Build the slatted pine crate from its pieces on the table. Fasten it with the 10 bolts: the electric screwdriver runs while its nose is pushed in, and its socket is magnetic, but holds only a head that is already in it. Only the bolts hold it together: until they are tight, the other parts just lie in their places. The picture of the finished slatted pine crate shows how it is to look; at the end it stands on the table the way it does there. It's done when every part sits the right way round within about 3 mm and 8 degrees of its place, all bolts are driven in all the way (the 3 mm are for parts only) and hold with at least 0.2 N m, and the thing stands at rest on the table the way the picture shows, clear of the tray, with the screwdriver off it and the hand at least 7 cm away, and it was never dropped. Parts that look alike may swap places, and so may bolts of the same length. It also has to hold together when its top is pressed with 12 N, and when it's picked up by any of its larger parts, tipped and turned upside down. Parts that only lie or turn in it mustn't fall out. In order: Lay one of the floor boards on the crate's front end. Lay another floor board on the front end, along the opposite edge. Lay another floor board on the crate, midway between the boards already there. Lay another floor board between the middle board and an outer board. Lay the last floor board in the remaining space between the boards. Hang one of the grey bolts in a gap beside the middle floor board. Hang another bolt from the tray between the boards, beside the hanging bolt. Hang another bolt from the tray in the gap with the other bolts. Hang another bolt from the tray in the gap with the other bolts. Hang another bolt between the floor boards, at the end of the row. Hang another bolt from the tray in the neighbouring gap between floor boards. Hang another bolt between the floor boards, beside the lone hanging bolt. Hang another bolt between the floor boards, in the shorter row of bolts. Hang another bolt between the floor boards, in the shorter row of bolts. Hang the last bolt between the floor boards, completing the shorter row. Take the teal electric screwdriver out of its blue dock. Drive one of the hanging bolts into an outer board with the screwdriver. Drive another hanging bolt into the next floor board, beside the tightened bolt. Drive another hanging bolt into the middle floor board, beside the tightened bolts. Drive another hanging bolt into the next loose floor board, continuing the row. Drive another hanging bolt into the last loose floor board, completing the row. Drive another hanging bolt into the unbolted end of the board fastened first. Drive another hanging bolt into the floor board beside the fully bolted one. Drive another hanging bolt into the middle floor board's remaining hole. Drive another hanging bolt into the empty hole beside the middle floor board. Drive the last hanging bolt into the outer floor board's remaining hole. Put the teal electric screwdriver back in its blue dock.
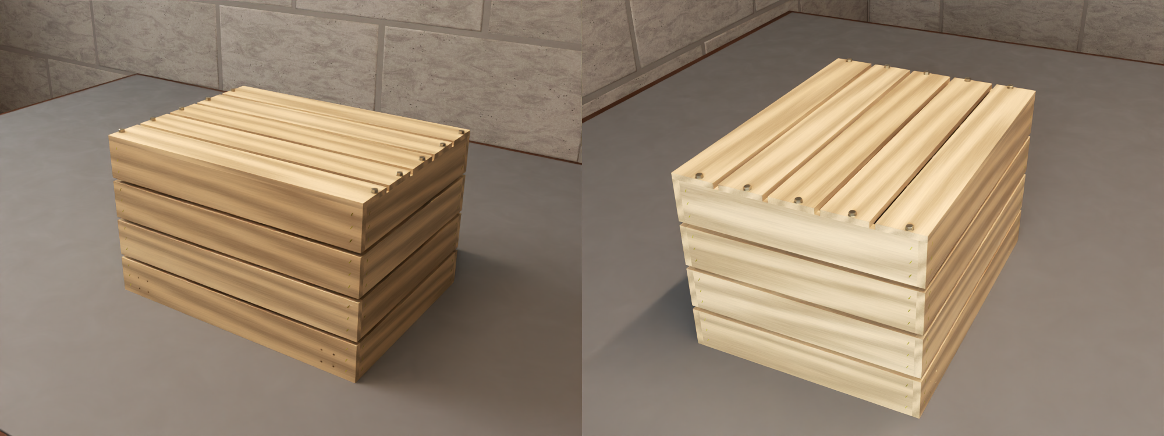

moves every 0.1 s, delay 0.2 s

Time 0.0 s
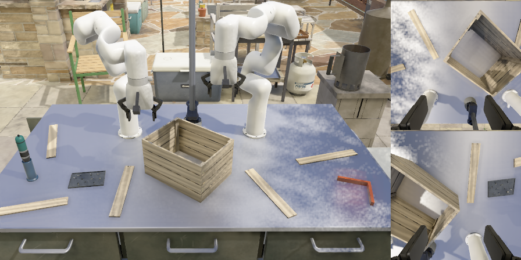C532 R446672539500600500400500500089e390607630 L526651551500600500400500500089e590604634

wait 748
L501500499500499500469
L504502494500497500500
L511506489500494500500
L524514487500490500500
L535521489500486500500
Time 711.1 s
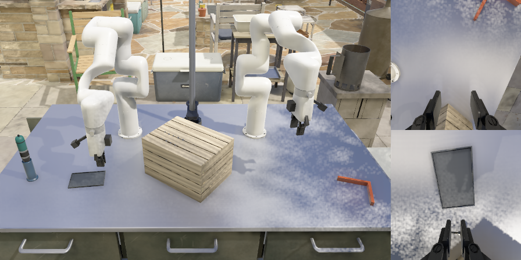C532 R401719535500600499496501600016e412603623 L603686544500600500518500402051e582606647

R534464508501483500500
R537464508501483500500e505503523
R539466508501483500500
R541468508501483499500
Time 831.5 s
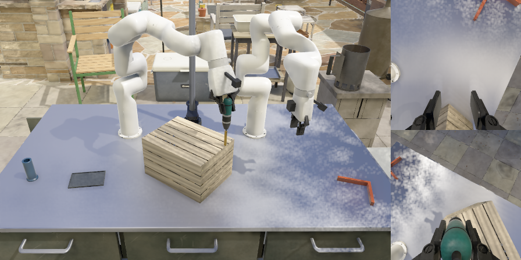C532 R529655531521590462413499450034e429606615 L603686544500600500518500402051e582606647

R500508500
hold
R500509499
hold
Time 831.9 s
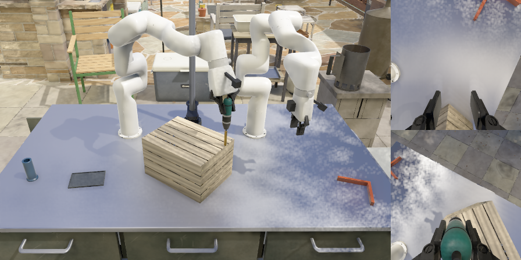C532 R529656531521590463413499450034e430606615 L603686544500600500518500402051e582606647

hold
R499508500
hold
hold
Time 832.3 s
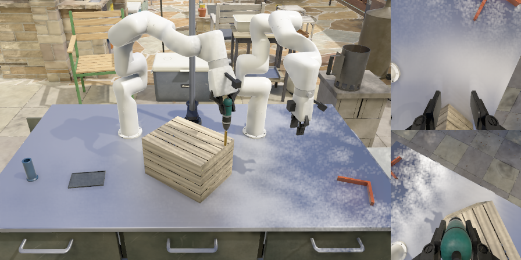C532 R529656531521590463414499450034e430606615 L603686544500600500518500402051e582606647

R500509500
hold
R501508500
hold
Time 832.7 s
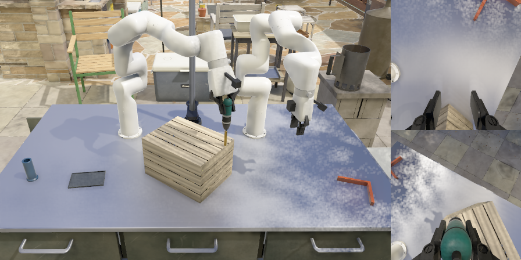C532 R529656531521590462414499450034e429606615 L603686544500600500518500402051e582606647

R500509500
hold
R500506500
R500503500
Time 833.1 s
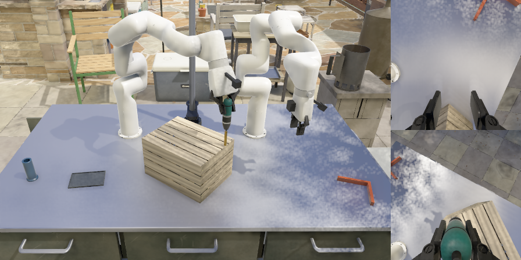C532 R530656531521590462413499450034e430606615 L603686544500600500518500402051e582606647

R500501500
R500499500
R500499500
R500497500
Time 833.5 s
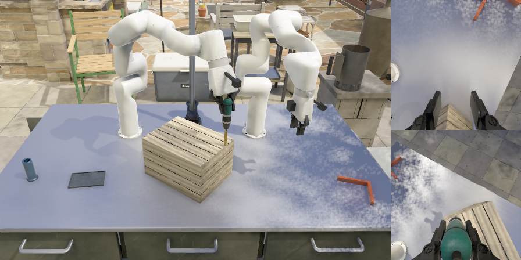C532 R530655531521590462413499450034e430606615 L603686544500600500518500402051e582606647

R500496501
R500494500
R500492500
R500490500
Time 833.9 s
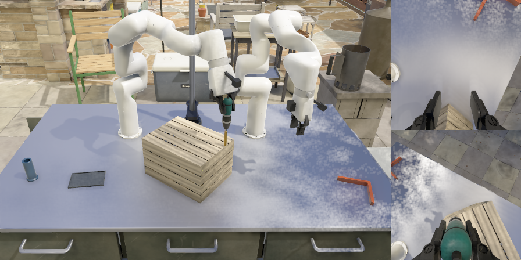C532 R530655531521590463413499450034e430606615 L603686544500600500518500402051e582606647

R499492501
R499491500
R491484500500501500500
R478478501500504500500
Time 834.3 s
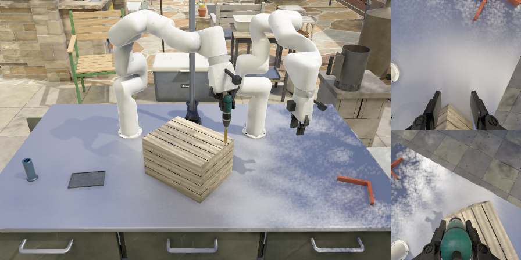C532 R529652531521590463413499450034e430606615 L603686544500600500518500402051e582606647

R464477500500506500500
R452483500501507500500
R444491497501508500500
R442495496500508500500
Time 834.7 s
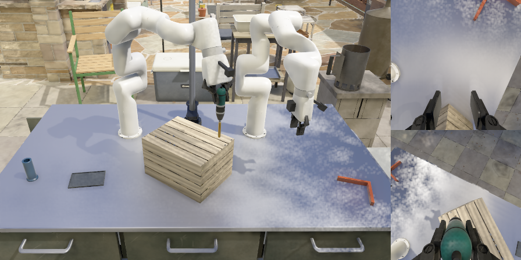C532 R521644531519590461411499454034e425605619 L603686544500600500518500402051e582606647

R441499498500508501500
R441503498500508501500
R450510499500507500500
R461515500500506500500
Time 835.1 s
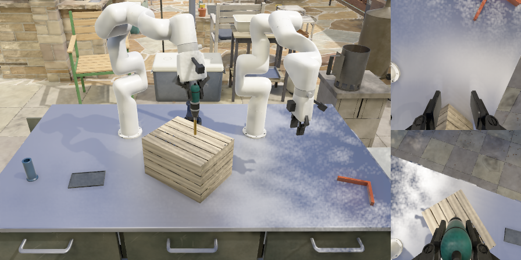C532 R496642530515590460406499465034e413603630 L603686544500600500518500402051e582606647

R477515502500504501500
R490510501
R498504500
hold
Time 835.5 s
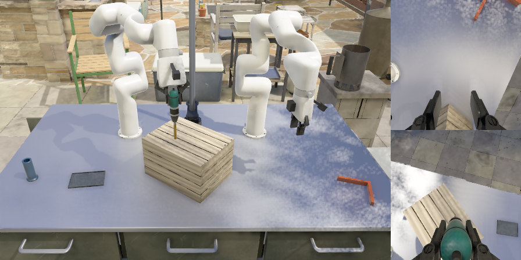C532 R479648530511590458404499473034e406604639 L603686544500600500518500402051e582606647

hold
hold
hold
R500499500
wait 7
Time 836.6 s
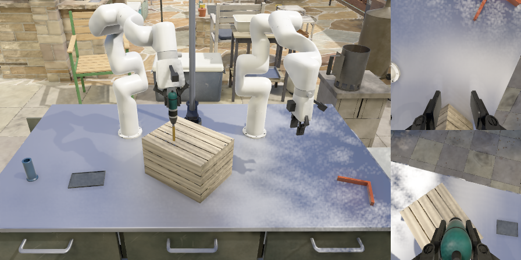C532 R478649530510590458404499474034e406604639 L603686544500600500518500402051e582606647

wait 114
R501500501
R503504505498500502500
R505508510495500504500
R507510511494500504500
R507509508494500504500
R505507506496500503500
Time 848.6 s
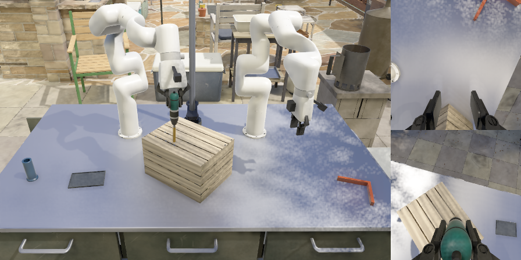C532 R480651533507589454404494474034e405605641 L603686544500600500518500402051e582606647

R503504504
R500502501
R500502500
R500501500
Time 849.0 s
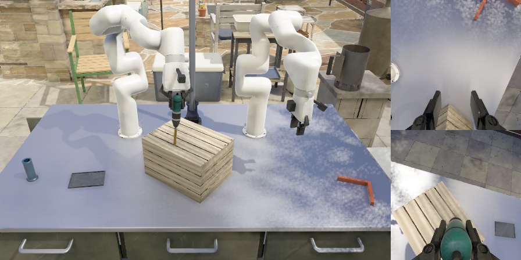C532 R481654535504587450404490474034e405605642 L603686544500600500518500402051e582606647

R500501500
hold
hold
hold
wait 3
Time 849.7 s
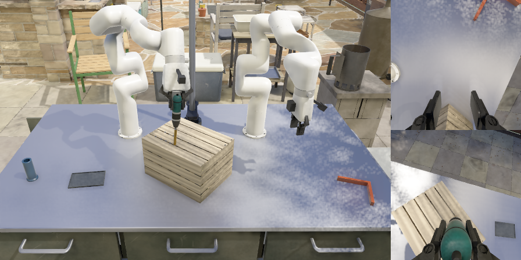C532 R481655535504587450404490474034e405605642 L603686544500600500518500402051e582606647

hold
hold
hold
hold
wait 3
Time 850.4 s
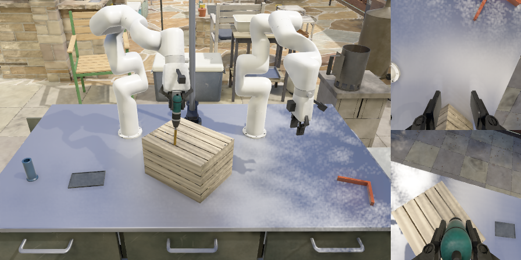C532 R481655535504587450404490474034e405605642 L603686544500600500518500402051e582606647

hold
hold
hold
hold
hold
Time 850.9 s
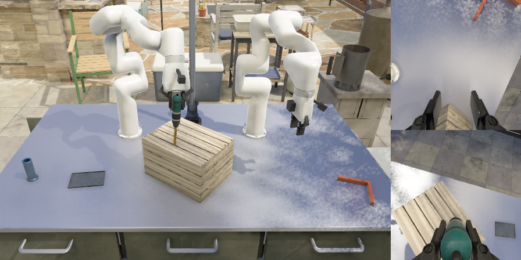C532 R481655535504587450404490474034e405605642 L603686544500600500518500402051e582606647

hold
hold
hold
hold
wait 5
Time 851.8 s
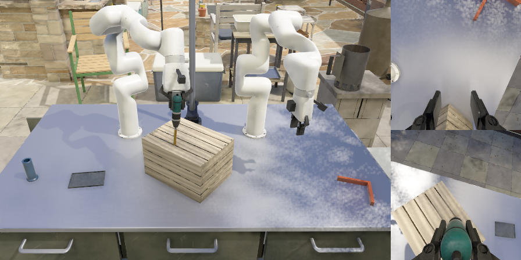C532 R481655535504587450404490474034e405605642 L603686544500600500518500402051e582606647

hold
hold
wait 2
R499501500
hold
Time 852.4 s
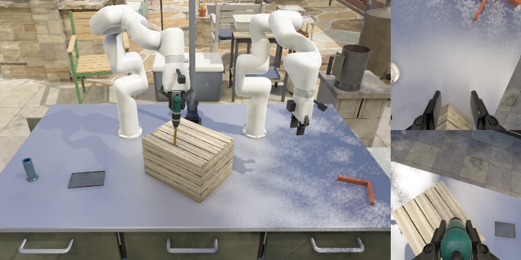C532 R481655535504587450404490474034e405605642 L603686544500600500518500402051e582606647

hold
R500500500
R500501500
R500502501499500500500
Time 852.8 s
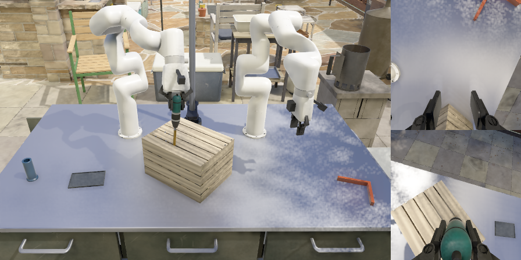C532 R481655535504587451404490474034e405605642 L603686544500600500518500402051e582606647

R502504502498500501500
R503506503497500502500
R503507503497500502500
R502506504497500502500
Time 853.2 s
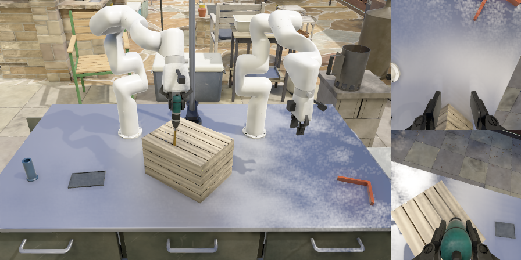C532 R481655536503586449404489474034e405605643 L603686544500600500518500402051e582606647

R502507505497500503500
R504507506497500503500
R503507505497500503500
R503507505497500503500
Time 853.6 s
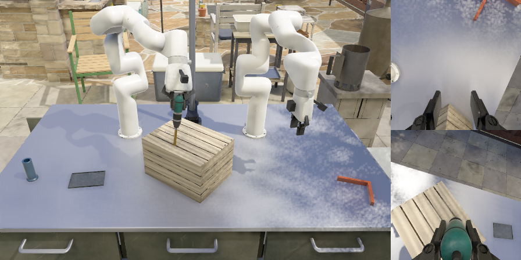C532 R483656537501583445405484475034e405605644 L603686544500600500518500402051e582606647

R502507505497500503500
R501507504497500503500
R502507504498501503500
R500505501
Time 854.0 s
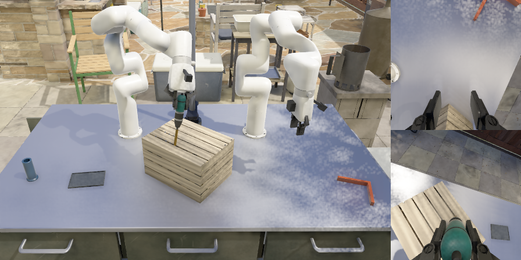C532 R485657540497580440405478476034e406606645 L603686544500600500518500402051e582606647

R497502497502500499500
R493497492506500496500
R491494489508500494500
R490494487509500493500
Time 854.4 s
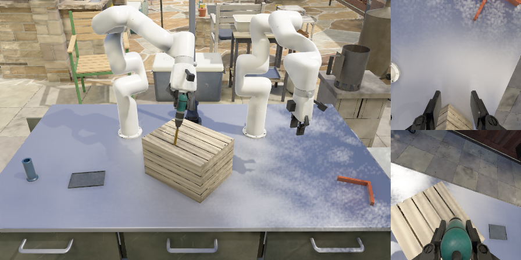C532 R485657541496579439406476476034e406606646 L603686544500600500518500402051e582606647

R491490486509500493500
R492487486509500493500
R492487486508500493500
R491489488507500494500
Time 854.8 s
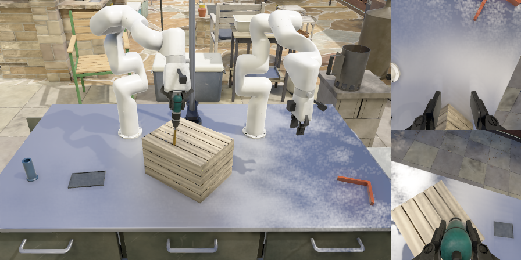C532 R481655535504587450404489474034e405605642 L603686544500600500518500402051e582606647

R495489494
R505485498
R517481498500498500500
R529480495500496500500
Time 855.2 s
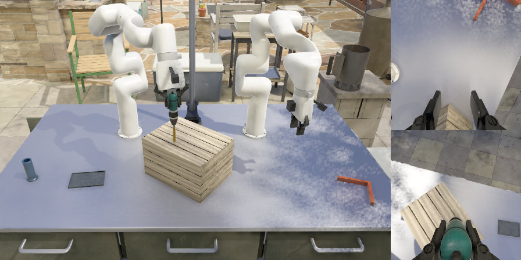C532 R478650531511590459404500473034e405604639 L603686544500600500518500402051e582606647

R539484492500495500500
R547491491500495501500
R549496490499495500500
R550500489499495500500
